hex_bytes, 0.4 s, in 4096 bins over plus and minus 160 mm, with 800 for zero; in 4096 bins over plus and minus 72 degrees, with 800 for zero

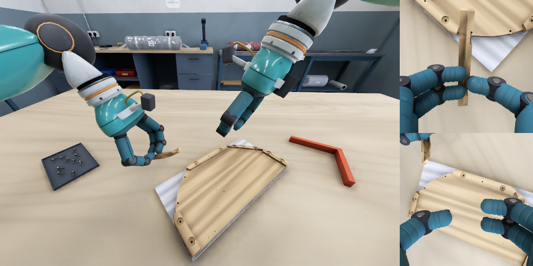R 57 157 228, -39 92 1, 51 20 84, 30, tips 0 -24 130, 12 23 130, -12 23 131. L -103 225 218, 41 91 -6, -23 3 -97, 0, tips 0 9 130, 12 -8 131, -12 -8 131. Base. Head 3 36. Camera 291, 0 59 81, 100 0 0

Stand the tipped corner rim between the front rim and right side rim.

B717539FD916905B5AC2C80080080080080080080080080076C78578D7BB8ED426FFF800800800800800800800800800800800800800800
